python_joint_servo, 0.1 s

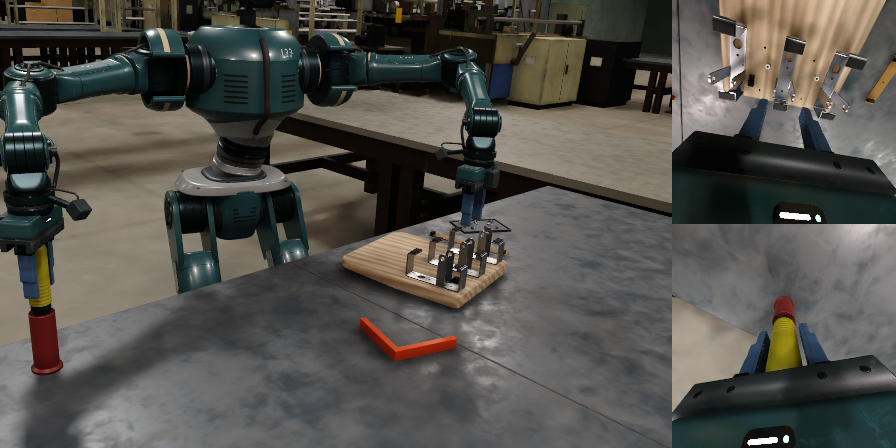R joints 84 61 -94 59 -87 81 -63, 513 -522 910, 1 0 -100, 87 -49 0, 42. L joints 101 56 -116 88 -83 74 -124, 497 349 920, 0 1 -100, -44 90 1, 45. Torso joints 409. Base. Camera 1533 -563 1353, -83 46 -33, 47 88 5
right.servo_j([1.471, 1.063, -1.643, 1.025, -1.521, 1.408, -1.100])
right.gripper.move(0.042)
left.servo_j([1.764, 0.970, -2.028, 1.540, -1.455, 1.283, -2.157])
left.gripper.move(0.045)
torso.move(0.409)
base.move(0.000, 0.000, 0.000)

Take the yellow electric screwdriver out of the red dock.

right.gripper.move(0.006)
